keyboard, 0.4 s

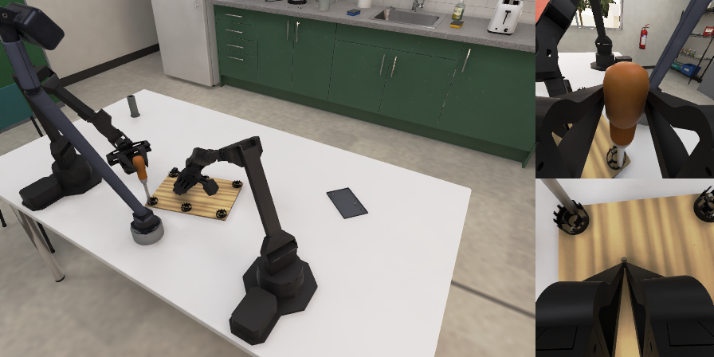R -332 851 1004, -51 85 14, 27 0 96, 2. L -426 702 959, 64 14 -75, -76 0 -65, 36. Camera 1633, 0 62 79, 100 0 0

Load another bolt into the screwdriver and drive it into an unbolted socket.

R> x1 L> f1 x4
